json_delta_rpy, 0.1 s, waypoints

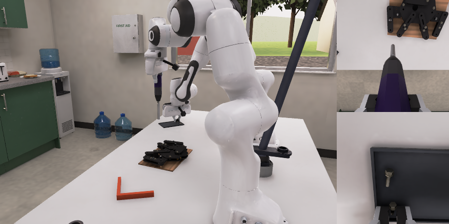R 547 -548 20, 0 0 -100, 71 71 0, 8. L 505 -113 357, 2 0 -100, 0 100 0, 34. Camera 17 1080 545, 33 -91 -26, -94 -34 -1

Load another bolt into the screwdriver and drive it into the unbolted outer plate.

{"right": {"position": {"x": 2.5, "y": 2.7, "z": 0.0}, "rotation": {"roll": 0.0, "pitch": 0.0, "yaw": -0.4}, "grip": 0.07}, "left": {"position": {"x": -0.1, "y": 0.2, "z": 1.6}, "rotation": {"roll": 0.1, "pitch": 0.5, "yaw": 0.0}, "grip": 0.30}}
